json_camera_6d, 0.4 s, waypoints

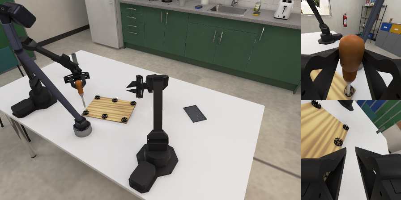R -148 -74 1322, -84 14 53, -1 -97 24, 18. L -421 -77 1168, 40 68 -62, -92 25 -31, 36. Camera 1633, 0 -79 -62
{"right": {"position": [-0.148, -0.074, 1.322], "rotation": [-0.549, -0.193, -0.813, -0.013, -0.971, 0.240], "gripper": 0.018}, "left": {"position": [-0.421, -0.077, 1.168], "rotation": [0.060, -0.691, -0.721, -0.917, 0.248, -0.314], "gripper": 0.036}}

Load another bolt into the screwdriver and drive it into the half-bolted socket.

{"right": {"position": [-0.104, -0.069, 1.333], "rotation": [-0.569, 0.067, -0.820, -0.226, -0.971, 0.078], "gripper": 0.013}, "left": {"position": [-0.427, -0.063, 1.174], "rotation": [0.061, -0.693, -0.718, -0.920, 0.240, -0.310], "gripper": 0.032}}
